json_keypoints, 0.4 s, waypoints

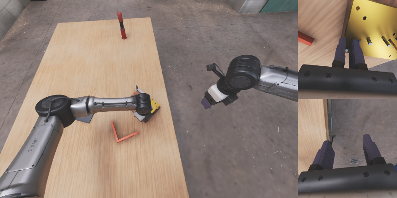R 451 -251 276, 0 0 -100, 46 -89 0, 60. L 453 41 57, 2 3 -100, 78 -63 0, 12. Base. Head 2 62. Camera 224 2 703, 47 2 -88, 3 -100 0
{"right": {"points": [450.7, -251.0, 395.8, 432.3, -215.2, 275.9, 468.9, -286.2, 275.7]}, "left": {"points": [451.4, 37.6, 177.0, 465.8, 31.2, 56.9, 441.1, 51.0, 57.1]}, "base": [0.0, 0.0, 0.000], "head": [0.035, 1.083]}

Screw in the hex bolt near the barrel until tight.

{"right": {"points": [450.9, -251.3, 395.9, 432.4, -215.3, 276.1, 468.9, -286.3, 275.7]}, "left": {"points": [449.2, 38.8, 175.8, 465.8, 37.1, 55.9, 436.4, 48.7, 55.8]}, "head": [0.032, 1.082]}
